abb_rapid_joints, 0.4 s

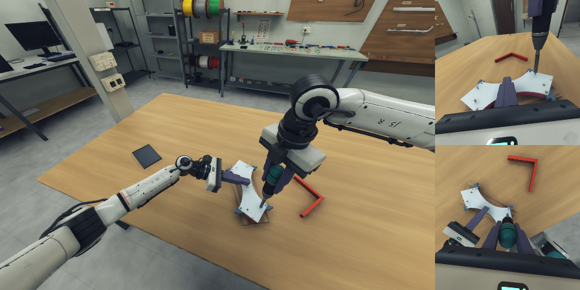R joints 87 44 -79 119 -87 99 136, 378 -158 205, -1 -1 -100, -86 -50 1, 36. L joints 41 17 -60 70 -69 49 -80, 471 -117 60, -3 -93 -36, -100 3 0, 0. Torso joints 361. Base. Head 0 44. Camera 152 0 574, 72 0 -69, 0 -100 0
T_ROB_R: MoveAbsJ [87.1,43.6,-79.2,119.2,-87.2,99.0,135.6], vmax, fine, tool0;
T_ROB_R: g_MoveTo 36.4;
T_ROB_L: MoveAbsJ [41.0,17.1,-60.3,70.3,-69.2,49.1,-80.0], vmax, fine, tool0;
T_ROB_L: g_MoveTo 0.0;
Set_torso [361.1];
Set_base [0.0,0.0,0.0];
Set_head [-0.1,43.9];

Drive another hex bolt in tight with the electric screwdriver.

T_ROB_R: MoveAbsJ [86.3,43.6,-79.7,119.3,-88.2,98.4,135.5], vmax, fine, tool0;
T_ROB_R: g_MoveTo 0.0;
T_ROB_L: MoveAbsJ [41.2,17.1,-60.7,70.0,-69.6,49.1,-79.7], vmax, fine, tool0;
Set_base [-0.2,-0.1,0.0];
